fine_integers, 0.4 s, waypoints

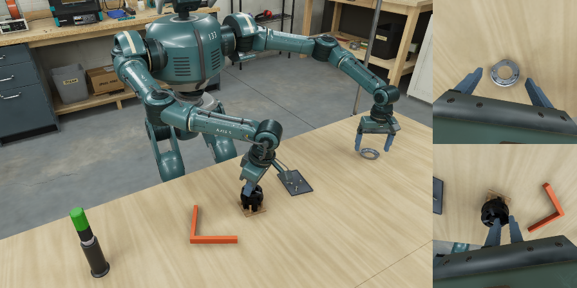R 538 -45 96, -21 -12 -97, 51 -86 -1, 18. L 515 497 36, 0 0 -100, -55 -83 0, 92. Base. Camera 1119 -418 721, -75 35 -56, 46 89 -5
53790,-4533,9618,29500,8157,-3677,1789,51478,49666,3596,30042,-9045,-2,9225,0,0,0

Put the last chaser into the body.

53925,-4425,9431,29501,8147,-3665,890,51471,49669,3600,30040,-9046,-2,9225,0,0,0
